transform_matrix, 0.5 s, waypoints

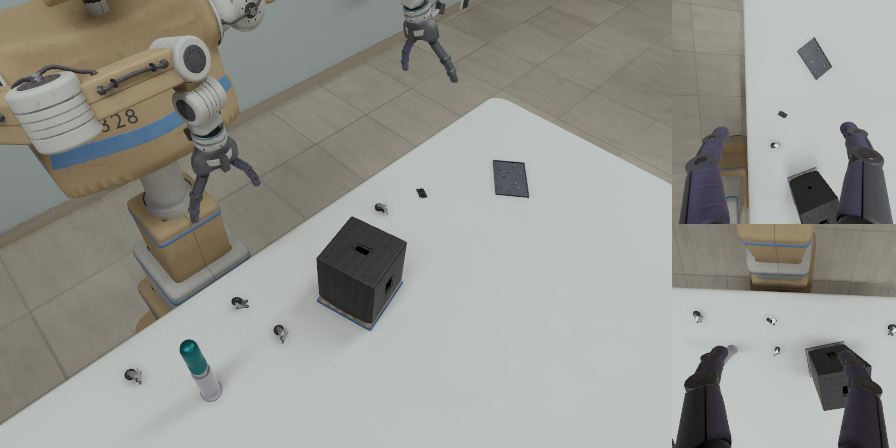R 282 33 327, 0 0 -100, 0 100 0, 126, tips 0 -74 146, 0 74 147. L 290 633 361, 19 21 -96, 98 6 20, 126, tips 0 75 146, 0 -74 147. Base. Camera 944 -249 1038, -49 43 -76, 67 74 -2
right matrix: -1.000 0.000 -0.002 0.282 0.000 1.000 -0.001 0.033 0.002 -0.001 -1.000 0.327; gripper: 0.126; thumb: 0.000 -0.074 0.146; index: 0.000 0.074 0.147
left matrix: -0.097 0.978 0.186 0.290 0.977 0.057 0.208 0.633 0.192 0.202 -0.960 0.361; gripper: 0.126; thumb: 0.000 0.075 0.146; index: 0.000 -0.074 0.147
base: 0.000 0.000 0.000

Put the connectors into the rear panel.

right matrix: -1.000 0.000 -0.002 0.282 0.000 1.000 -0.002 0.032 0.002 -0.002 -1.000 0.327
left matrix: -0.915 0.379 0.137 0.237 0.403 0.871 0.281 0.664 -0.013 0.312 -0.950 0.262
